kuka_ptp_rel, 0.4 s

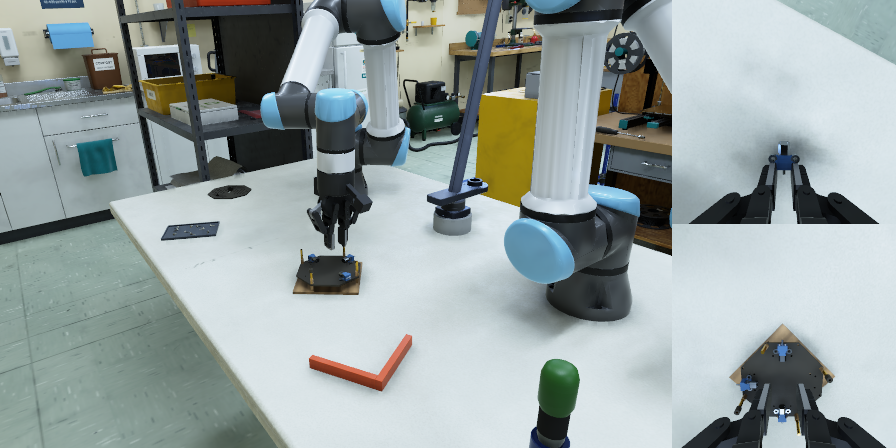R joints 42 21 100 119 92 127, 409 61 876, 2 -5 -100, 100 10 1, 27. L joints -90 -2 144 142 90 26, 195 747 799, 0 0 -100, 90 44 0, 14. Camera 917 860 1295, -50 -78 -38, -83 55 -5

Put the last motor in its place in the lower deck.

R: PTP_REL {A1 -0.41, A2 -8.15, A3 9.53, A4 14.91, A5 5.03, A6 -14.71}
L: PTP_REL {A1 2.18, A2 -14.57, A3 -2.96, A4 -17.09, A5 -0.66, A6 0.65}
L: GRIP(0.0)
